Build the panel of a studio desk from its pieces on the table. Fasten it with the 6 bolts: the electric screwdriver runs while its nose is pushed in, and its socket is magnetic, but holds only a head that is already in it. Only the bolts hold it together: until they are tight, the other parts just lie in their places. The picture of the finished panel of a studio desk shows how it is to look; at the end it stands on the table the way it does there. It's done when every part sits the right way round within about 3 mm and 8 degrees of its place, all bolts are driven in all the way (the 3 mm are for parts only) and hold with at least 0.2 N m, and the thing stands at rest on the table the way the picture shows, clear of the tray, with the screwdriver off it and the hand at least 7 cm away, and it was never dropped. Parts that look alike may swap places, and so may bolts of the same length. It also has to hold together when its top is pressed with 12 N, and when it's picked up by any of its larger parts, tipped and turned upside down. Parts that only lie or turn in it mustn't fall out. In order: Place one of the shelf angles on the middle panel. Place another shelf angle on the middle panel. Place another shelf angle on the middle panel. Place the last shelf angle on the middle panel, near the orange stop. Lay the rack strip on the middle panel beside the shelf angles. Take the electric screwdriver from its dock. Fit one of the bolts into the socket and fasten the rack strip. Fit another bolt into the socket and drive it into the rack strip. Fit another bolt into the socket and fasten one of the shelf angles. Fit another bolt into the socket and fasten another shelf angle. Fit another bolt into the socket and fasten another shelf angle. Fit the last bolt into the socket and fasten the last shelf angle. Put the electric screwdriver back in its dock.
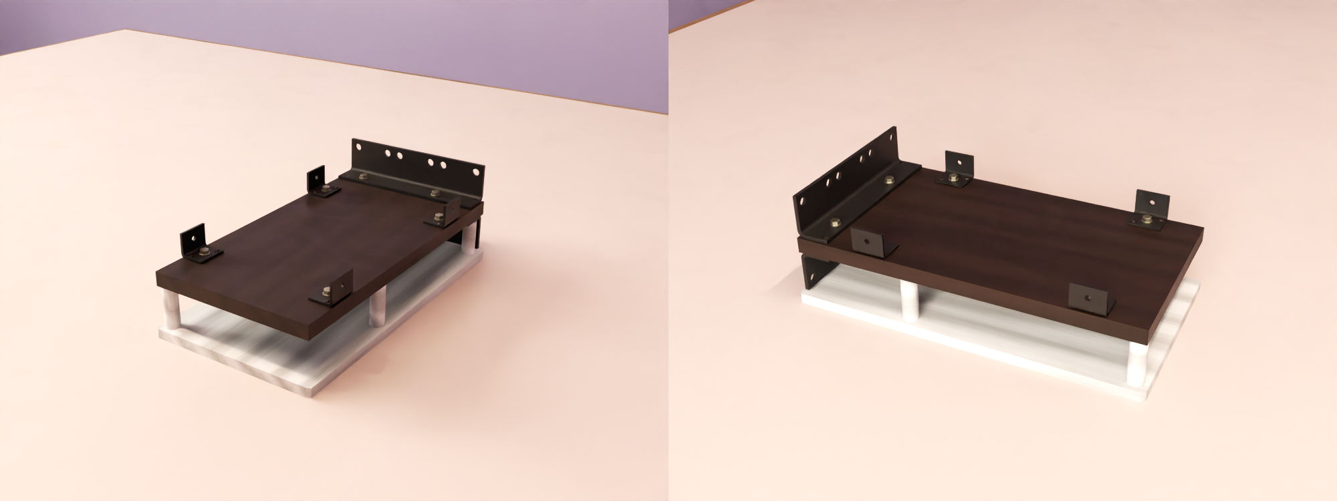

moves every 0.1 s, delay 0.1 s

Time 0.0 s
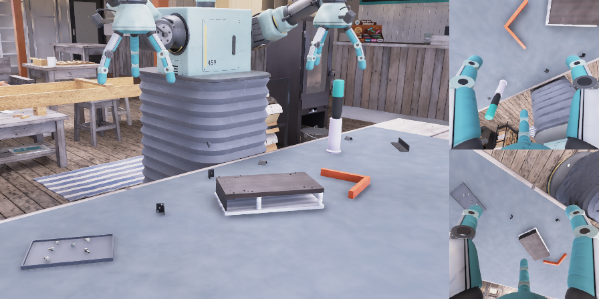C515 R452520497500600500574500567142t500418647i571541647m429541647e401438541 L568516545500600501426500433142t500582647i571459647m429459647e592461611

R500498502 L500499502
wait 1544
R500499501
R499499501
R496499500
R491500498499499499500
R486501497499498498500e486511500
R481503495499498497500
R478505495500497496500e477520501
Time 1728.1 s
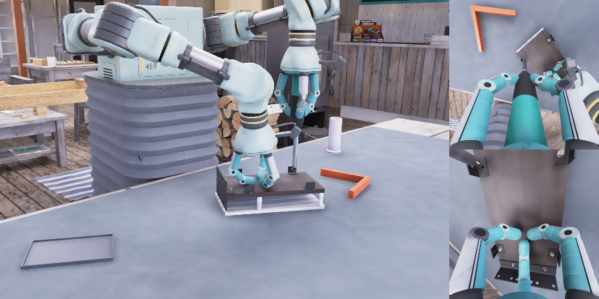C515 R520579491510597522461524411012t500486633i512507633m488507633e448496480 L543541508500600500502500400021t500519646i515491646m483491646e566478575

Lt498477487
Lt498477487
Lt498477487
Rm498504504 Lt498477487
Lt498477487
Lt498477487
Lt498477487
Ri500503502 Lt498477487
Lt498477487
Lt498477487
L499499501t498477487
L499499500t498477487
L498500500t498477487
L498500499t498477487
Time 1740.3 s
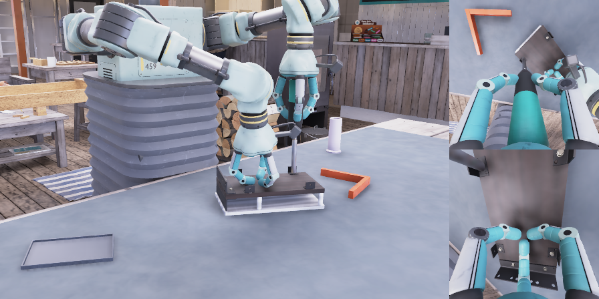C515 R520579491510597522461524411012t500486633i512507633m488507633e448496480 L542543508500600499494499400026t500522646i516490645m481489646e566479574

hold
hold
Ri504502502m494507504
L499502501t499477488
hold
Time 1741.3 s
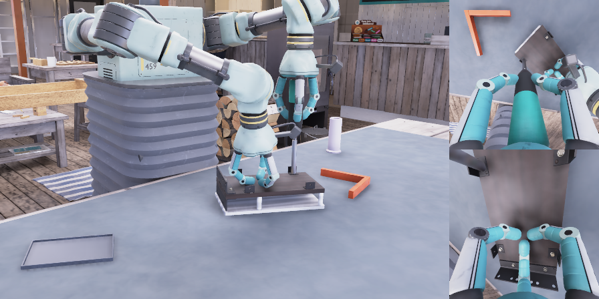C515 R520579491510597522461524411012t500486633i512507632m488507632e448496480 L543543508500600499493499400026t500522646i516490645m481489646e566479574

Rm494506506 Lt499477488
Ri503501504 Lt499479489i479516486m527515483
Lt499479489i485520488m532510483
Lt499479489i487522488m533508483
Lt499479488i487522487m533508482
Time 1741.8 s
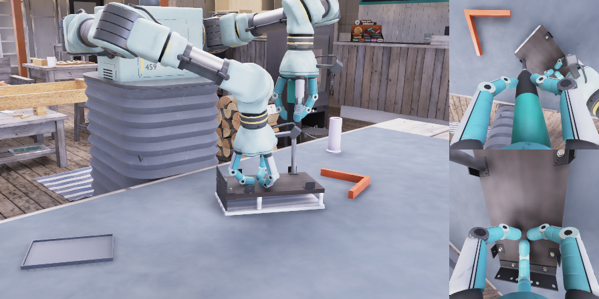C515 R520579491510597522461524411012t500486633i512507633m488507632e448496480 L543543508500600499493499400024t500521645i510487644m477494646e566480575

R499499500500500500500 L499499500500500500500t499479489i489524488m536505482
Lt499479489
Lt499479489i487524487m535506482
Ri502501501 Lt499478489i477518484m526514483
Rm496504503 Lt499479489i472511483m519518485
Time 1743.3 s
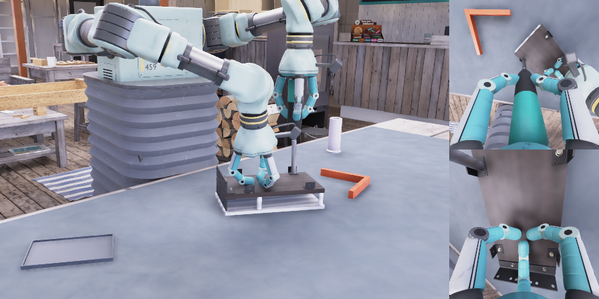C515 R520580490510597522461524411012t500486633i512506632m487506631e449496480 L542542508500600500493500400024t500521645i515491646m482490646e566480574

Lt500501500i501500500m500499500
Ri500502502 Lt500502500i502499500m499498500
Rm500504505 Lt500503500i503498500m498498500
hold
Ri501503502m500505505 Lt500501500
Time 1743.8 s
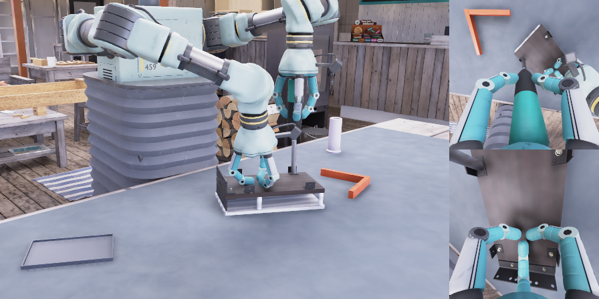C515 R520580490510597521461523411012t500486633i512506631m487506631e449496480 L542542508500600499493499400029t500523645i518490646m480488646e566480574

Ri501503503 Lt500501500i504497500m498500500
Lm498500500
Ri501503503m499506506 L500499501i503498500
L501500501t500500501
L501501501t500500501
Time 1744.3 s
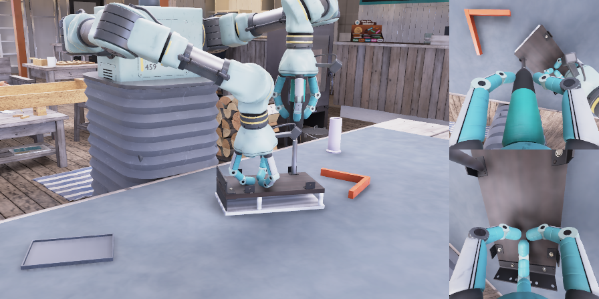C515 R520580490510597521461523411011t500486633i511506632m488506632e449496480 L542542508500600499493499400035t500525645i522487646m478487646e566480574

Ri502503503 L501502500i498501499m502501499
L501504500t500501500i500500501m500500501
L500505500t500503501i502499501m498499501
Ri502504503m498506505 L500505500t500502500
L500503500
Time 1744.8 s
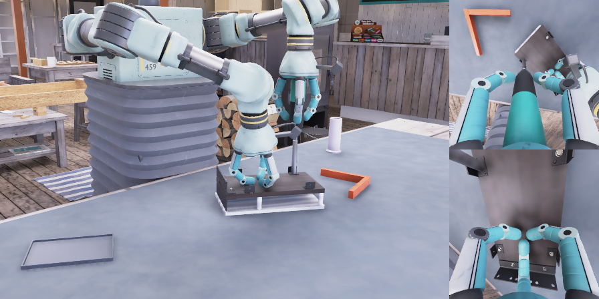C515 R520579490510597521461523411011t500486633i512506632m488506632e449496480 L543544508500600499493499400036t500526646i523487647m477487647e566481575

Rm498507505 L500502500
Lt500497500i496502500m503502500
Lt500495500i495503500m505503500
Li495503500
Lt500495500i495503500m505503500
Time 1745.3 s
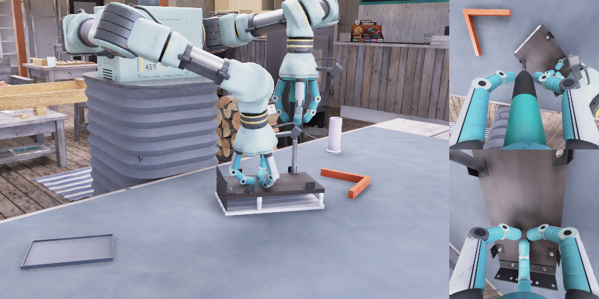C515 R520579491510597521461523411011t500486633i512507632m488507632e449496480 L543545508500600499493499400034t500525647i522488647m478487647e566481574

Lt500498499i497501499m502501499
Lt500495498i494503497m506503497
Ri503503503
Lm505503498
Li495503498
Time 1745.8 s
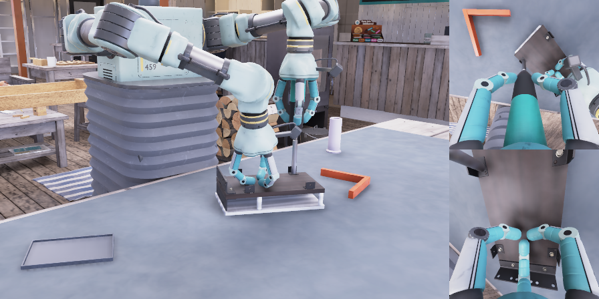C515 R520579491510597521461523411011t500486633i512507632m488507632e449496480 L543545508500600499493499400029t500523646i519489647m481489647e566481574

hold
Rm497507505
hold
hold
hold
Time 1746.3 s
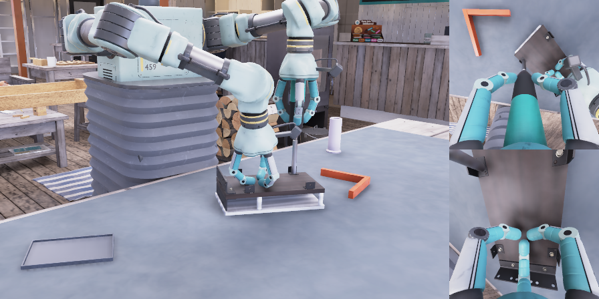C515 R520579491510597521461523411012t500486633i512507632m488507632e449496480 L543545508500600499493499400029t500523646i519489647m481489647e566481574

Ri504503503
hold
hold
hold
hold
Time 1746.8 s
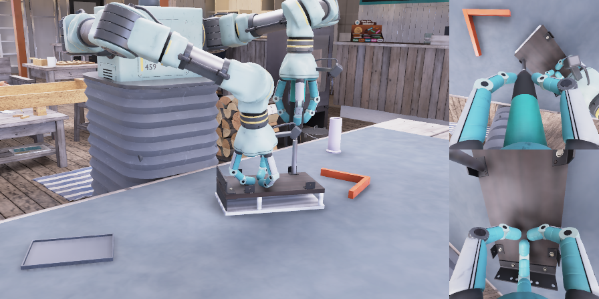C515 R520579491510597521461523411012t500486633i512507632m488507632e449496480 L543545508500600499493499400029t500523646i519489647m481489647e566481574

Rm497507506
hold
Ri504503504
hold
Rm496507506
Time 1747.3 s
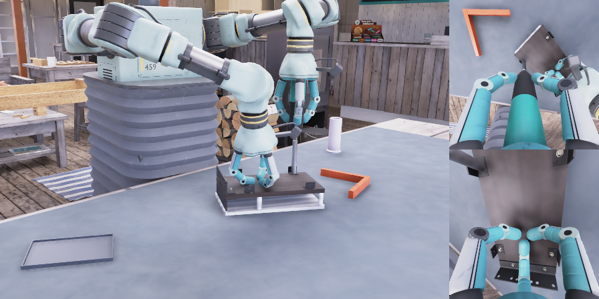C515 R520579491510597521461523411012t500486633i512507632m488507632e449496480 L543545508500600499493499400029t500523646i519489647m481489647e566481574

hold
hold
hold
hold
Ri505503504
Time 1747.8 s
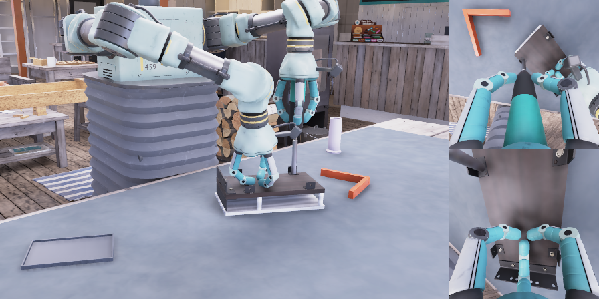C515 R520579491510597521461523411012t500486633i512507632m488507632e449496480 L543545508500600499493499400029t500523646i519489647m481489647e566481574

hold
hold
hold
Rm495507506
hold
hold
Li496503498
hold
hold
hold
hold
hold
hold
Ri506503504
Rm494507506
hold
hold
hold
hold
hold
Ri506502505
hold
hold
Lm504503499
hold
hold
Ri507503505 Lm504503498
hold
Rm494507507
hold
hold
hold
Ri508503505
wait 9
Rm493507507
hold
hold
hold
hold
Ri508503504
hold
Rm493508506 Li496503499
hold
hold
hold
hold
Ri506503505
hold
hold
Rm493507507
Ri506503505
hold
Ri505503505
hold
hold
hold
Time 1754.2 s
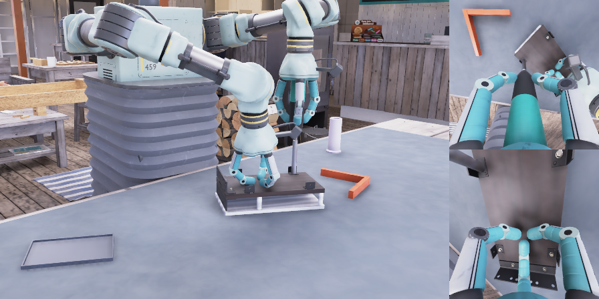C515 R520579491510597521461523411013t500486633i513507633m488507633e449496480 L543545508500600499493499400029t500523646i520489647m481489647e566481574

hold
hold
hold
Rm494507506
hold
hold
Ri505504504
hold
Li495503498
hold
Rm495507507
Ri504504504
Rm495507506
hold
hold
hold
hold
Ri504503503m495507506
hold
Ri503503503
hold
hold
hold
hold
hold
hold
hold
Ri502503503
Rm496506506
Rm496506505
hold
Ri502503502
hold
hold
hold
hold
hold
hold
hold
Ri501503502
hold
Rm497506505
hold
hold
hold
hold
hold
hold
Ri500503503
hold
hold
hold
hold
Ri501504502m498506505
hold
hold
hold
Rm498506505
hold
hold
hold
Ri500503502
Rm499506505
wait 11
Ri499503502
hold
hold
hold
hold
hold
hold
hold
hold
Ri501503502
hold
Ri501503501
hold
hold
hold
Rm498506505
hold
hold
hold
Ri501503502
hold
hold
Lt500497499
Rm497506505
hold
hold
hold
hold
Ri501502503
hold
hold
hold
hold
hold
Rm497507505
Ri502502503
hold
hold
hold
Ri503502503
hold
hold
hold
hold
hold
hold
Ri504502503
hold
hold
hold
hold
hold
Ri504502503
hold
hold
hold
hold
Ri505502503
hold
hold
Rm497507506
hold
Ri504502504
Rm497508506
Rm496508506
hold
hold
hold
hold
hold
hold
hold
Li495504497
hold
Rm495508507
hold
hold
Li495503498
hold
Ri505502505
Lt500496499
Ri505502504
Rm495508506
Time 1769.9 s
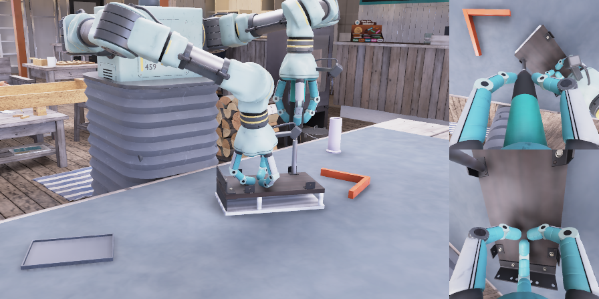C515 R520579491510597521461523411012t500486633i512507633m488507633e449496480 L543545508500600499493499400029t500523647i520489647m481489647e566481574

hold
hold
hold
hold
hold
hold
hold
hold
hold
hold
hold
hold
Rm494508505
hold
Ri506502503
hold
Rm495508506
Ri506501504
hold
Ri506501504
hold
hold
hold
hold
Rm495508507
Ri506502505
hold
hold
hold
Rm494508507
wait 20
Rm493508507
hold
Li496503498
Ri507502505
hold
Lm504502498
hold
hold
Rm493509507
hold
hold
hold
hold
hold
hold
hold
hold
hold
hold
Lm504503499
hold
Ri507503504
Lt500496498
hold
hold
hold
Li495502499
Ri506503505
Rm492508507
hold
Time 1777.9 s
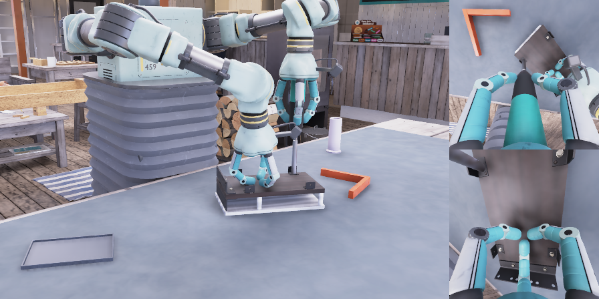C515 R520579491510597521461523411012t500486633i512507633m488507633e449496480 L543545508500600499493499400029t500523646i520489647m481489647e566481574

hold
Li496503498
Ri506502504
hold
hold
hold
hold
hold
hold
hold
Lt500496499
hold
hold
hold
Rm493507507
hold
hold
hold
hold
hold
Ri505502504
hold
hold
hold
hold
hold
hold
Ri505503504
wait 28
Lt500494498i494504498m507504497
Lt500487494i484509492m517509491
Lt500478489i473515484m527515483
L500500501t500474485i468518477m532518477
L500499501i469518478
L500495500
L499489500m531518478
L499479500
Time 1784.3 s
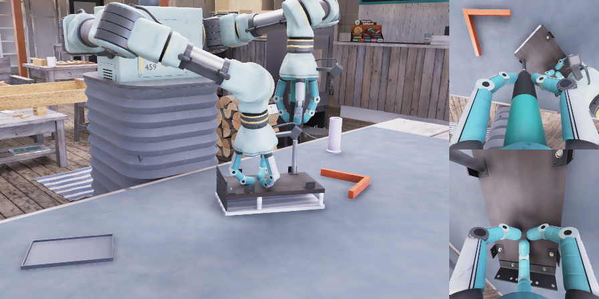C515 R520579491510597521461523411012t500486633i512507633m488507633e449496480 L543544508500600499493499400026t500521646i518490647m482489646e567481575

L499470500
Ri505504504 L499463499t500475486
R498508501t500498500i507505504m491509507 L500460501
R498504501i508505504 L505458510
R498498501m490509507 L511460523501500500500
